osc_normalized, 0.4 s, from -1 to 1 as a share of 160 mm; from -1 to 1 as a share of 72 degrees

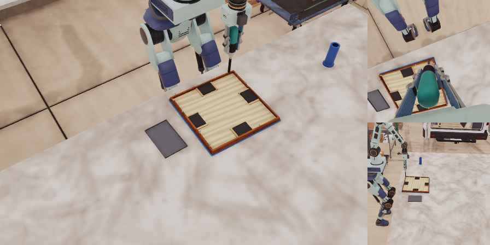R 365 -12 160, -1 0 -100, 10 99 -1, 35. Base. Camera 1214 -796 1099, -53 34 -78, 56 83 -1

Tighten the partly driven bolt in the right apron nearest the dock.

[0.004, -0.003, -0.012, 0.000, 0.000, 0.000, 1.00, 0.000, 0.000, 0.000]
